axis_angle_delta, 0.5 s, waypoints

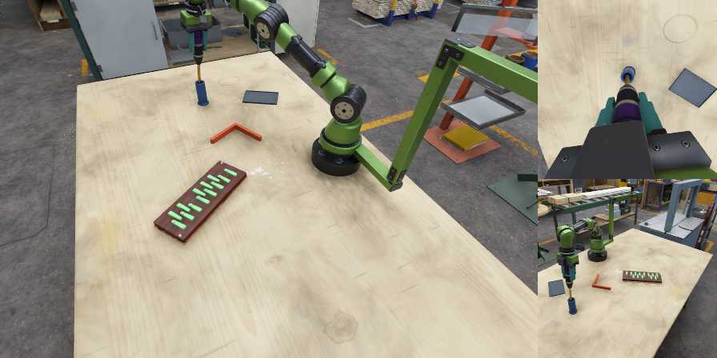R 308 -511 997, 8 -14 -99, -98 -18 -6, 37. Camera 520 583 1430, -29 -63 -72, -91 41 1

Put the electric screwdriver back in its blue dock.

position: 0.6 -1.0 -5.5; rotation: 0.87 0.50 0.01 3.4; gripper: 2.7
